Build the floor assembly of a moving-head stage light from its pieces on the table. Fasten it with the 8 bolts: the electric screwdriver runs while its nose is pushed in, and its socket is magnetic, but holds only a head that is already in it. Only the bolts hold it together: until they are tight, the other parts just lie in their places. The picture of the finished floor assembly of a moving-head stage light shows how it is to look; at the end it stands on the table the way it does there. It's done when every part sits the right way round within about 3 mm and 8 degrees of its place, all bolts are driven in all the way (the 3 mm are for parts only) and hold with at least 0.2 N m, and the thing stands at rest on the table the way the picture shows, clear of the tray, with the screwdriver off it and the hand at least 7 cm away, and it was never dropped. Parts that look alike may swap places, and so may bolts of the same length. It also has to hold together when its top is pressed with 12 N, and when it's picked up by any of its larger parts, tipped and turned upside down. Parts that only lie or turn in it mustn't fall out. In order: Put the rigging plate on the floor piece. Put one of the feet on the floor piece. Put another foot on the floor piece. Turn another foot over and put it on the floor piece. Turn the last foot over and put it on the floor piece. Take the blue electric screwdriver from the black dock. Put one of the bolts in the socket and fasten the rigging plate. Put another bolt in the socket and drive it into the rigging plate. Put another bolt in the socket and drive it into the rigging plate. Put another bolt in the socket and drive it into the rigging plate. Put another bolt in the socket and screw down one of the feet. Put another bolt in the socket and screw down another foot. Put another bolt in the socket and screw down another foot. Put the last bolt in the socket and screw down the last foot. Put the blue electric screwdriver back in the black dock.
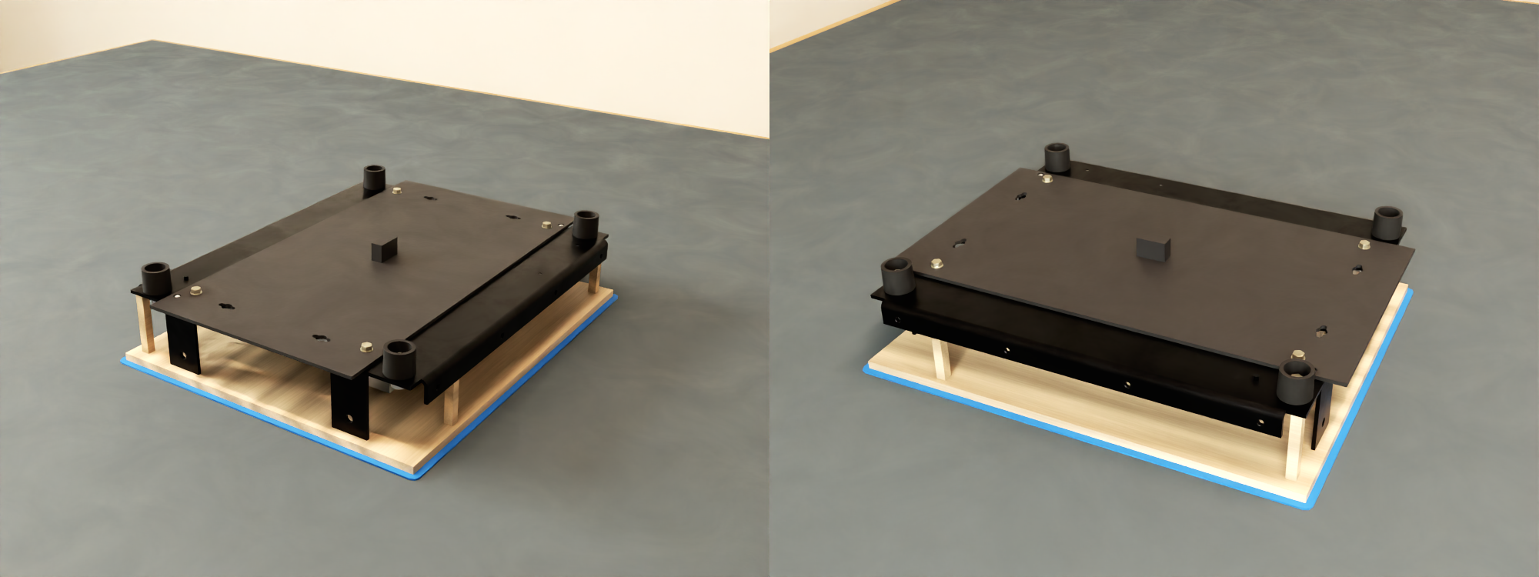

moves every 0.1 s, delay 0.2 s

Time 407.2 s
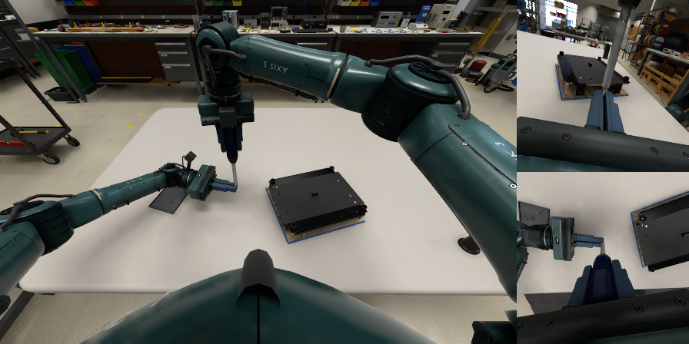C546 R484575340499600499598501518029e551531308 L483613339598507483483500401002e401578285 E500545

R497500500
R498500498
R499500497
R501500497
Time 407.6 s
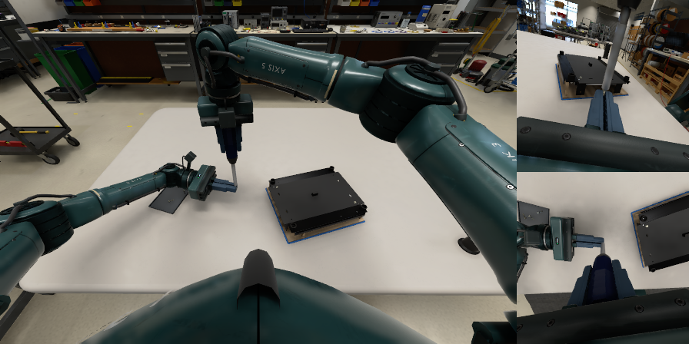C546 R483576340500600499598500517029e550531308 L483614339598507484484500401002e401578285 E500545

R503500498
R503500500
R502500502
R501500503
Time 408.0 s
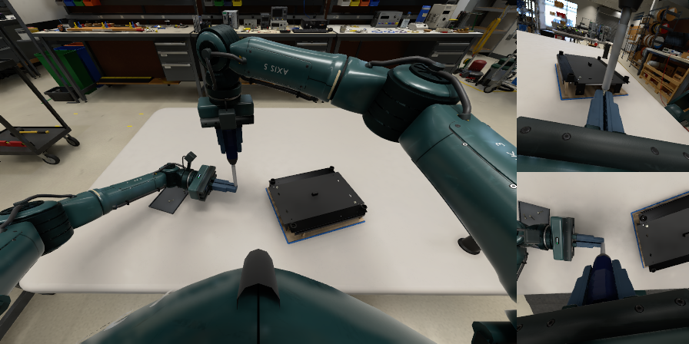C546 R484576339499600500598501518029e551531309 L483614338598507483483500401002e401578285 E500545

R499501503
R499504501
R500507499
R500507499
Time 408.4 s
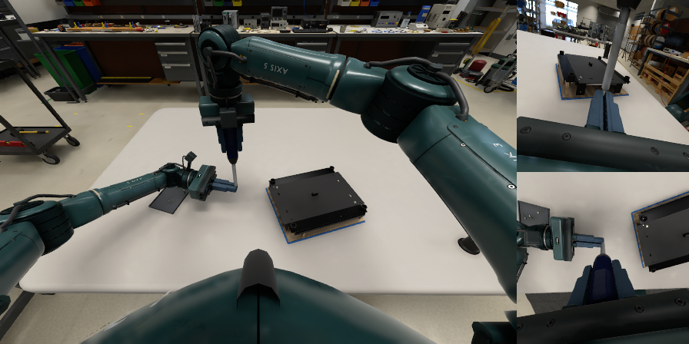C546 R484576340499600498598501518029e551532309 L483614339598508484484500401002e401578285 E500545

R500505499
hold
R500503499
R501503499 L500498500500500499509
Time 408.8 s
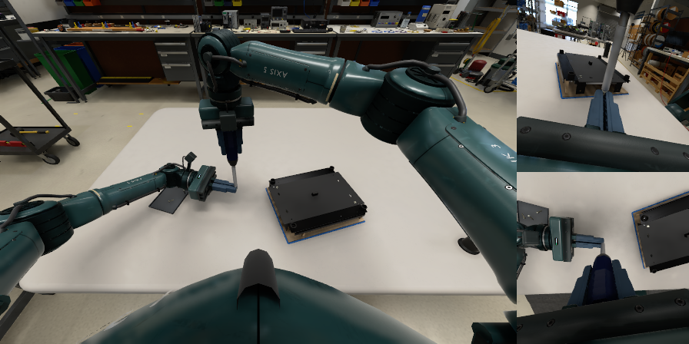C546 R483577340499600499598501517029e551532309 L483614338598508483483500401002e401578285 E500545

R501503500
R501503501
hold
R500500500
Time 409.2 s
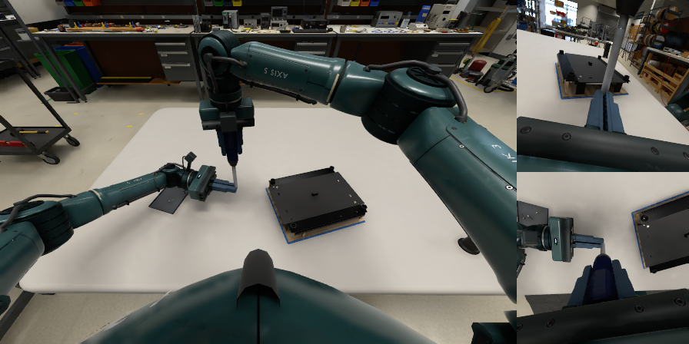C546 R484578340499600499598501518029e551532309 L483614339598508483483500401002e401578285 E500545

R500497500
R500497499 L500498500
L500499500
hold
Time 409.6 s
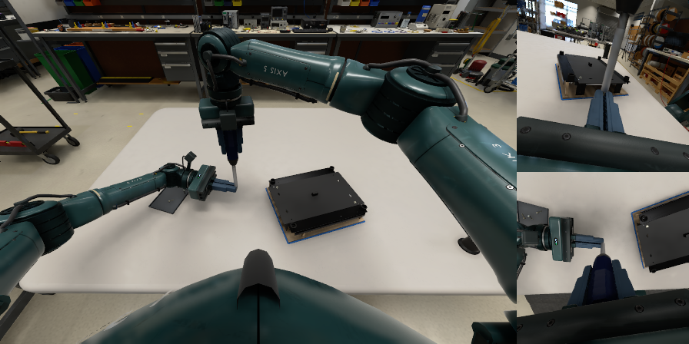C546 R484577340499600499598501517029e551532309 L483614339598507483483500401002e401578285 E500545

R500500500
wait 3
L500500500500500500514
L500500500500500500508
hold
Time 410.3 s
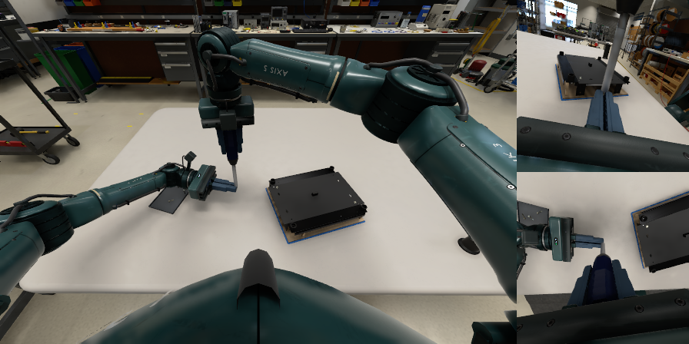C546 R484577340499600499598501517029e551532309 L483613339598507483483500401002e401578285 E500545

hold
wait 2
R500498500
R500496500
R500494499
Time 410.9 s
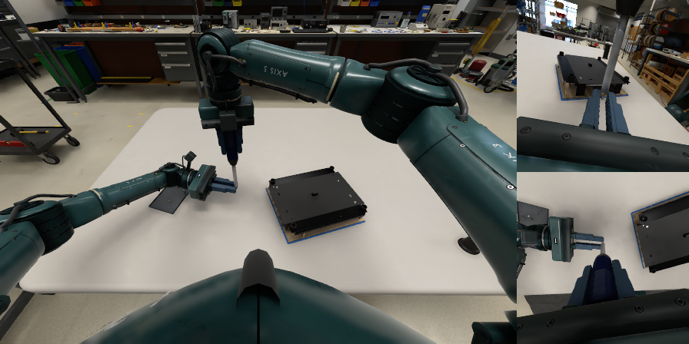C546 R484577340499600500598501518029e551532309 L483613339598507483483500401010e401578285 E500545

R500493499
R500491500
R500490501
R499490500
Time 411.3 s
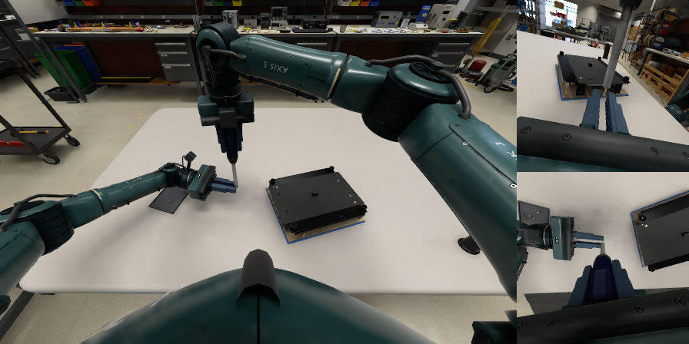C546 R484575339499600499598501517029e551531308 L483613339598507483483500401010e401578285 E500545

R499492500
hold
hold
hold
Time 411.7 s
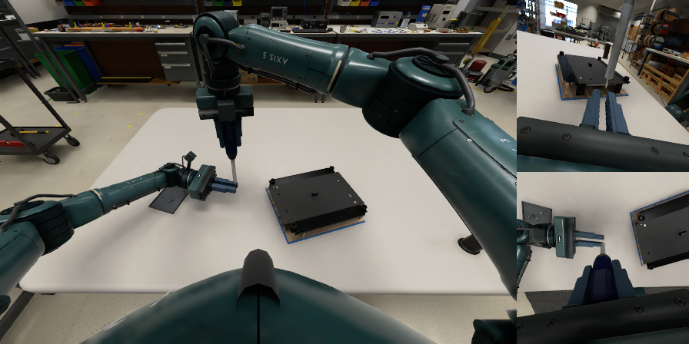C546 R483571340499600499598501518029e550529308 L483613339598507483483500401010e401578285 E500545

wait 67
R501499499
R503497498 L497500500
R507495496 L493500501499500501500
R515494492 L488500499496499503500
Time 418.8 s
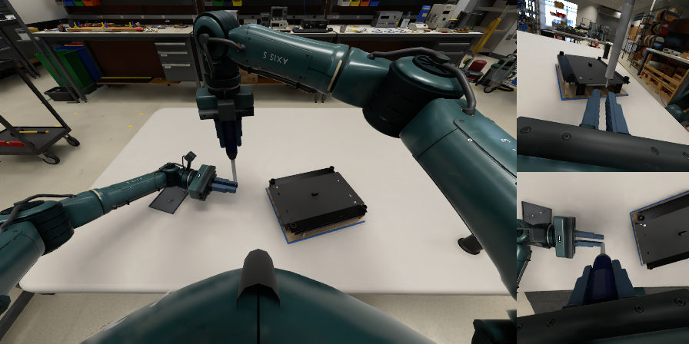C546 R484571339499600499598501518029e550529308 L483613339598507483483500401010e401578285 E500545

R523495487 L485499495492499507500
R533498481 L484500490487498513500
R539501477 L484500486481496518500e475472492
R543506476500500499500 L483501483477493522500
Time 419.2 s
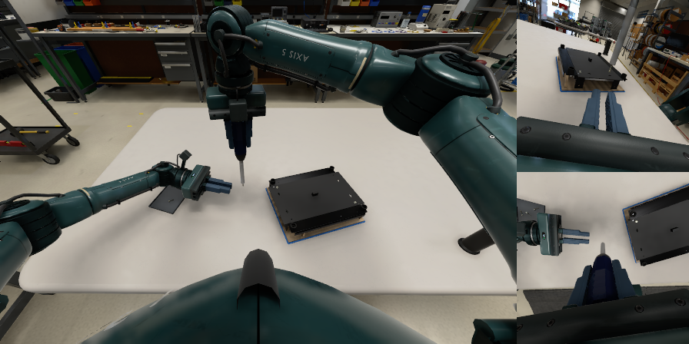C546 R491570335499600500598501518029e558528308 L478613337598513484485490402010e398576284 E500545

R542510476 L481503484475491523500
R542514475 L477505488475489524500
R541516476 L474505492475487525500
R536517480 L472505496476485525500
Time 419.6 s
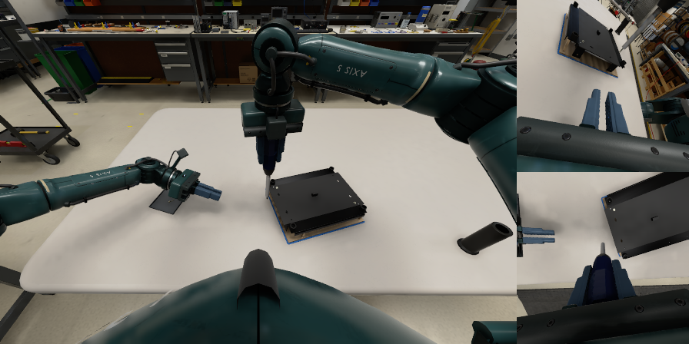C546 R509574325500600501598500517029e578531306 L470615330591538485504455411010e387564280 E500545

R529516484 L471506500477482524500
R519513489 L471507504479480524500e497472501
R512509494 L471507506480479524500
R506505497 L472507509482477523500
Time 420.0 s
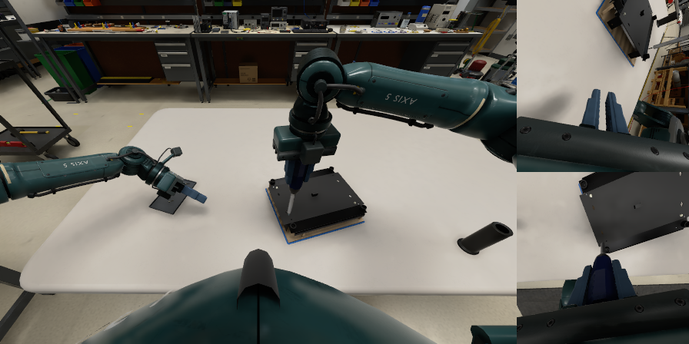C546 R523581317500600500598500517029e594536300 L458617329576564488543436436010e382551277 E500545

L473509511484476523500
L472508513486474523500
L473507515488473523500e508486509
L474508516490471522500e509492509
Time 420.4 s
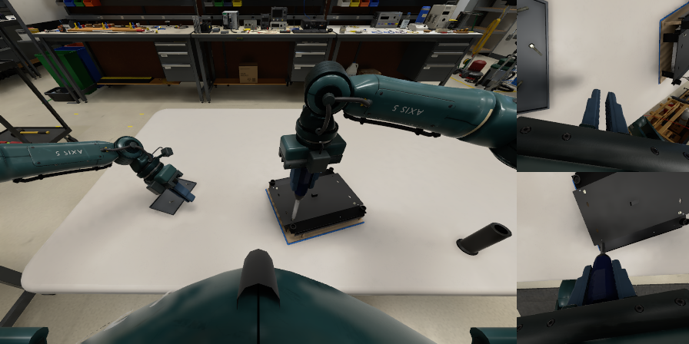C546 R526584316500600500598500517029e598538299 L446621333554584491580446474010e383542280 E500545

Re500498500 L476508517492470522500e511496511
L477507519494470521500e512498513
L479506521496470520500e515500515
L482509522498472518500
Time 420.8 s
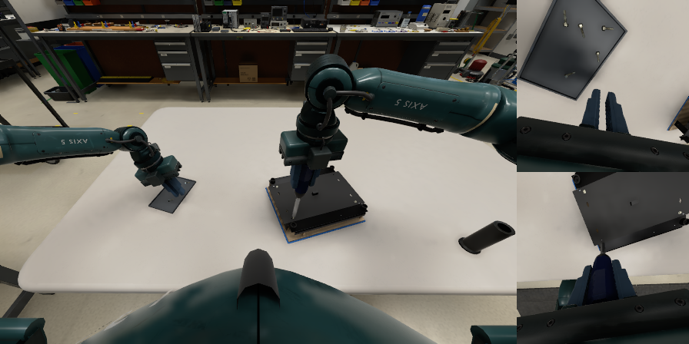C546 R526582316500600500598500517029e597537299 L435623340527596496595474518010e386536283 E500545

L486508523500477515500
L490505521501485510500
L493506517501491506500
L496505513500495503500
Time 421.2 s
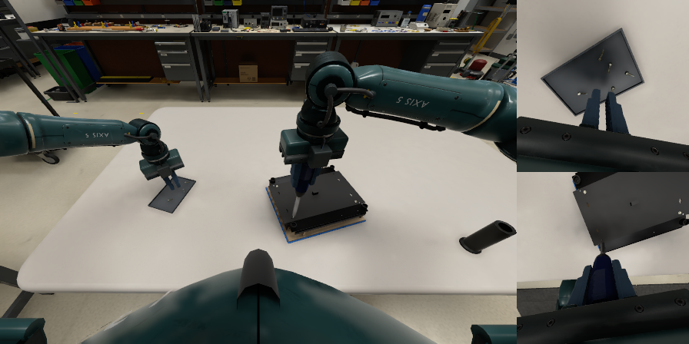C546 R526581316500600500598500517029e597535299 L428625349504600499585497553010e394535290 E500545

L498503509
hold
hold
hold
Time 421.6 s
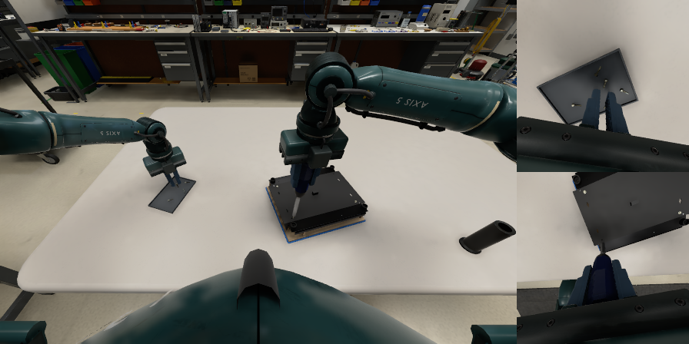C546 R526581316500600500598500517029e597535299 L426627354500600499582500558010e399537294 E500545

hold
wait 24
R500500501
R500501502
R499502503
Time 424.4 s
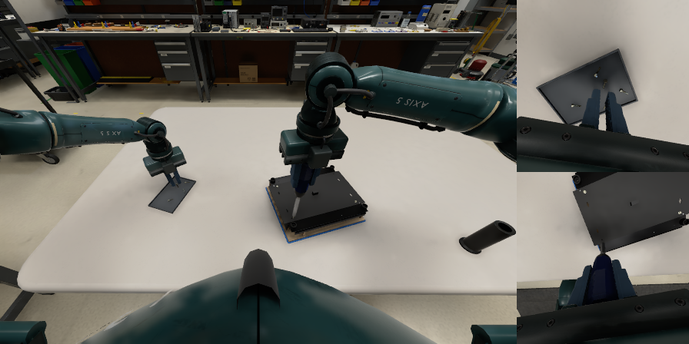C546 R526581316500600500598500517029e597535299 L427627354500600499582500558010e399537294 E500545

R498502503
R499502502
R500502501
R500502501
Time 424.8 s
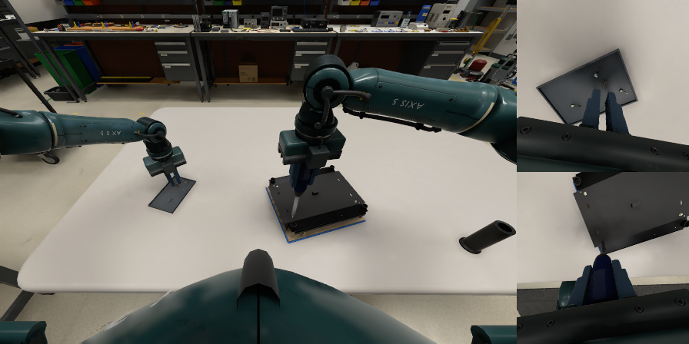C546 R525582317500600500598500518029e597536299 L427627354500600499582500558010e399537294 E500545

R500502501
R500502500
R500501500
R500501500
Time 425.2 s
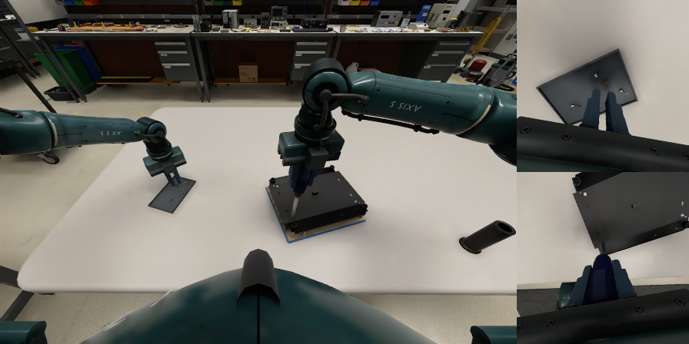C546 R525583318500600500598500518029e597537299 L427627354500600499582500558010e399537294 E500545

R500502500
R500503500
R500499500
hold
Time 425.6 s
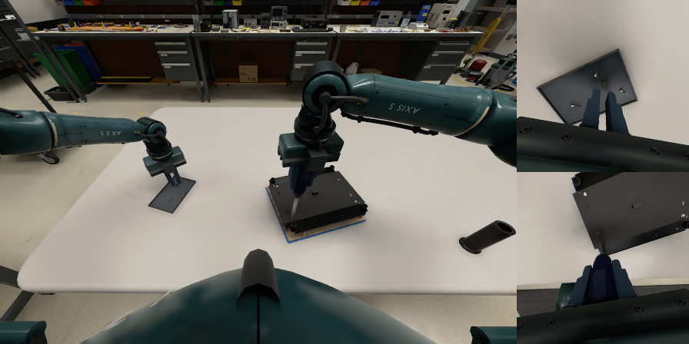C546 R525584318500600500598500517029e597537299 L427627355500600499582500558010e399537295 E500545

hold
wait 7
R500501499
R500503499
R500505499
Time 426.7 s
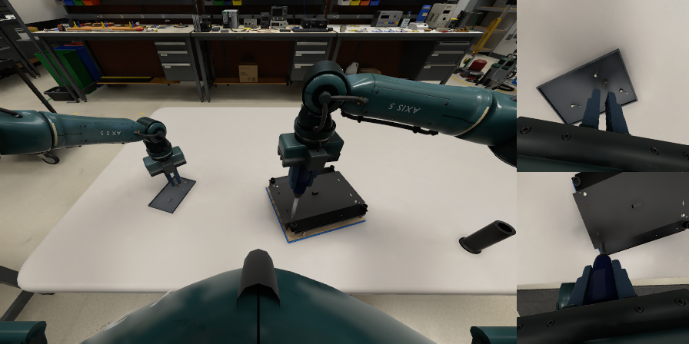C546 R525584318500600500598500517029e597537299 L427627354500600499582500558010e399537294 E500545

hold
hold
hold
R500501500
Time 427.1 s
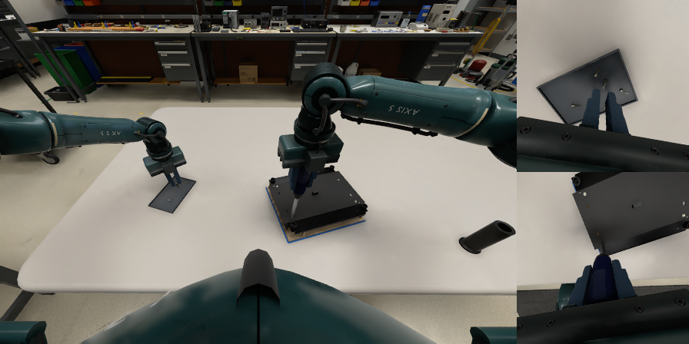C546 R525585318500600500598500517029e597537299 L427627354500600499582500558010e399537295 E500545

R499501499
R499503499
R500504498
R501505498
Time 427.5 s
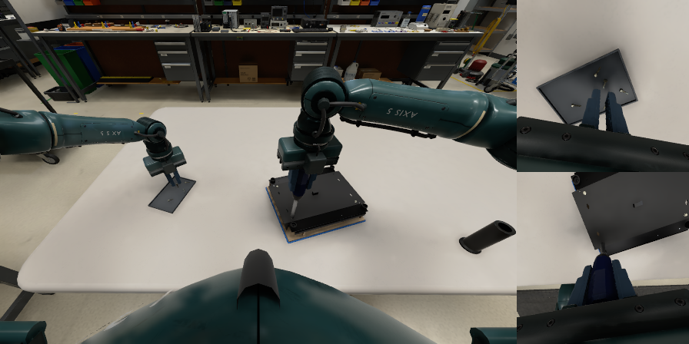C546 R525586318500600500598500517029e597538299 L427627354500600499582500558010e399537294 E500545

hold
R501503500
R501503500
R501504500
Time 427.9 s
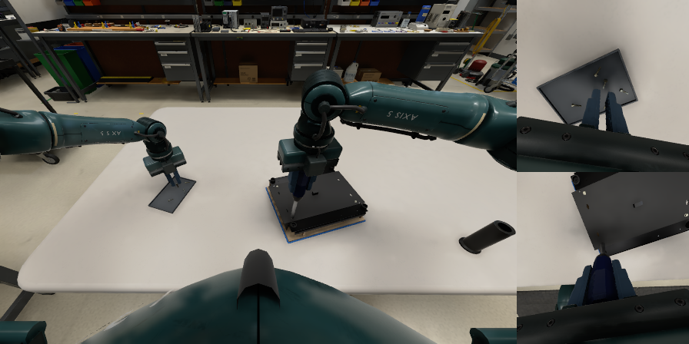C546 R525587317500600501598500517029e597538299 L427627355500600499582500558010e399537295 E500545

R500504500
hold
R500504499
hold
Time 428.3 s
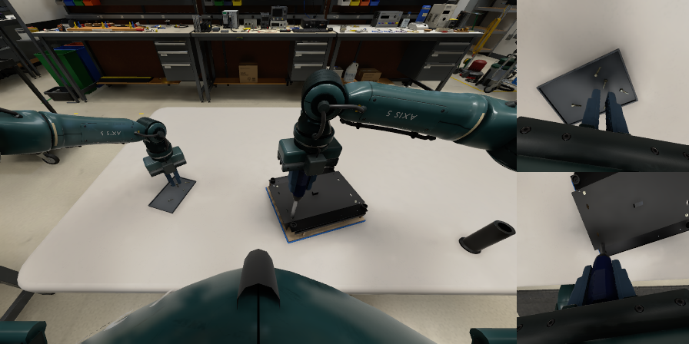C546 R525587318500600500598500517029e597539299 L427627355500600499582500558010e399537295 E500545

hold
hold
hold
Re498521501
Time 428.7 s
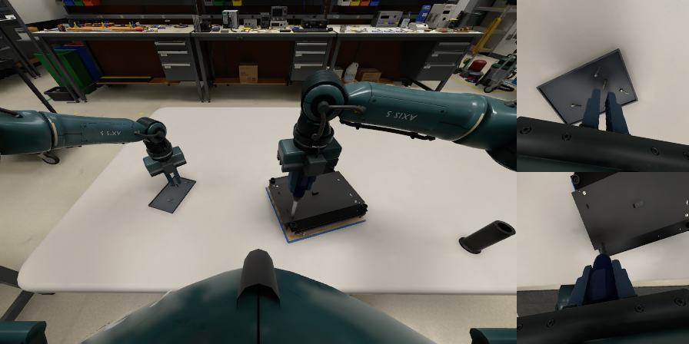C546 R525587318500600501598500517029e597539299 L427627354500600499582500558010e399537295 E500545

Le500500500
Re499510500
hold
R500506499
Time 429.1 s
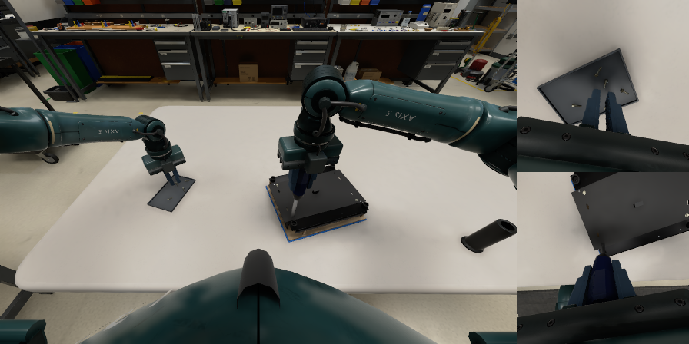C546 R525586317500600501598500517029e597543299 L427626354500600499582500558010e399537294 E500545

R500506500
hold
R501505499
hold
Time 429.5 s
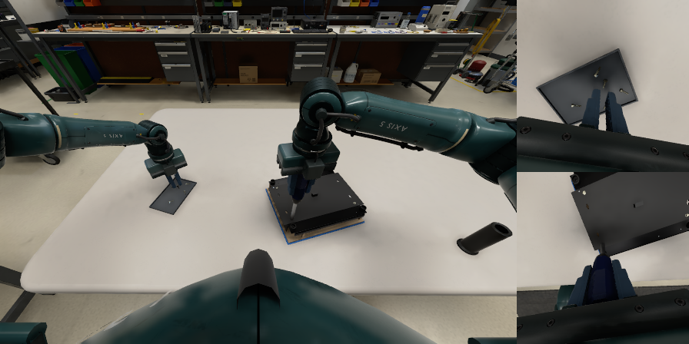C546 R525589318500600501598500517029e596546299 L427629354500600499582500558010e399538295 E500545

hold
R500505500
R500506500
hold
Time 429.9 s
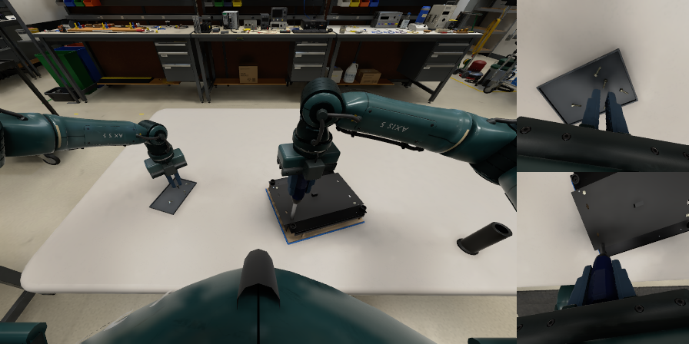C546 R525589318500600501598500517029e597546299 L427629355500600499582500558010e399538295 E500545

hold
hold
hold
R501506499
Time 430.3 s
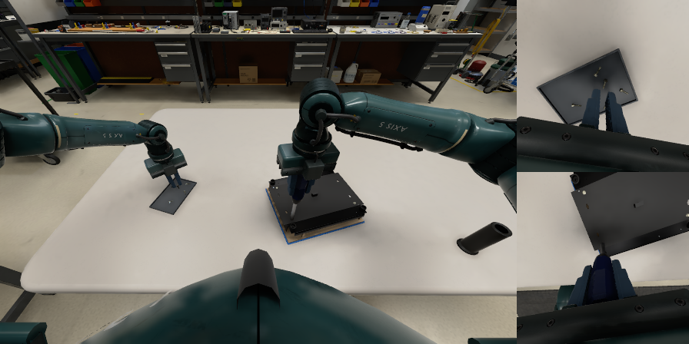C546 R525590318500600500598500517029e596546299 L427629355500600499582500558010e399538295 E500545

hold
hold
hold
hold
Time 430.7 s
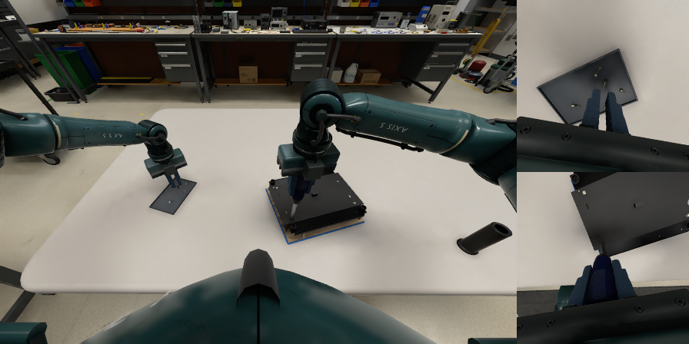C546 R525590318500600501598500517029e597546299 L427629355500600499582500558010e399538295 E500545

hold
R500506500
hold
hold
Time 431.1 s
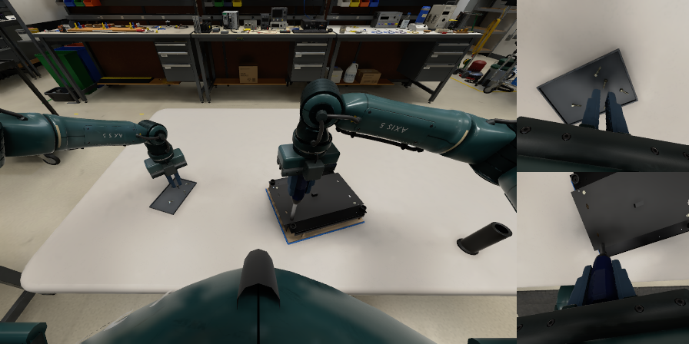C546 R525590318500600501598500517029e597546299 L427629355500600499582500558010e399538295 E500545

R501506499
hold
hold
hold
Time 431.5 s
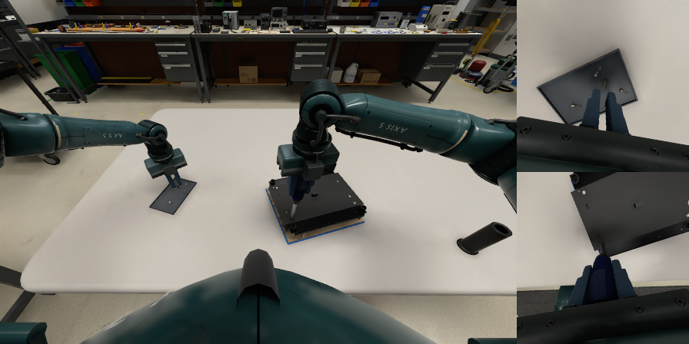C546 R525590318500600501598500517029e597546299 L427629355500600499582500558010e399538295 E500545

hold
hold
hold
hold
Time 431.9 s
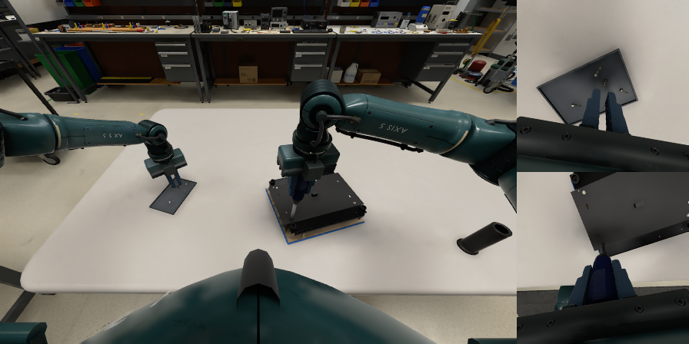C546 R525590318500600501598500517029e597546299 L427629355500600499582500558010e399538295 E500545

hold
Re497521500
R500506499
hold
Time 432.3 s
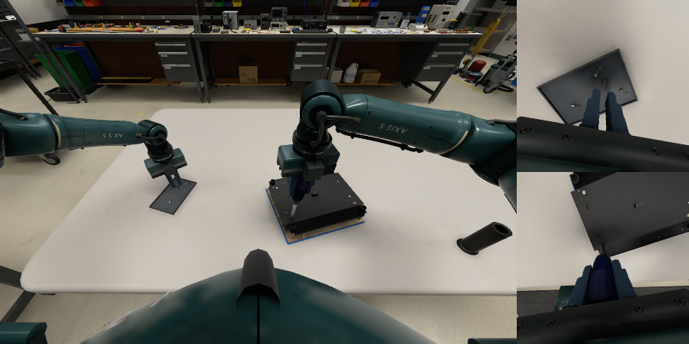C546 R525590318500600501598500517029e597546299 L427629355500600499582500558010e399538295 E500545

hold
R501505500
hold
R501506500
